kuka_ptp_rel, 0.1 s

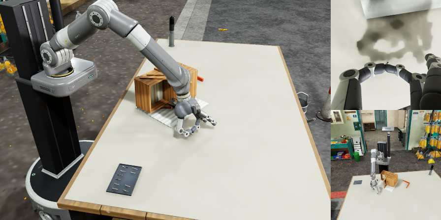R joints 2 49 11 84 -25 39 -58, 757 70 23, 25 2 -97, 42 90 13, 0, tips 0 -13 157, 30 108 169, 0 8 159, -30 111 167. Torso joints 674. Base. Camera 1168 -934 855, -40 73 -55, 88 48 0

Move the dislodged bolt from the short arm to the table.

PTP_REL {A1 0.08, A2 -0.37, A3 0.10, A4 -0.02, A5 -0.02, A6 0.46, A7 -0.23}
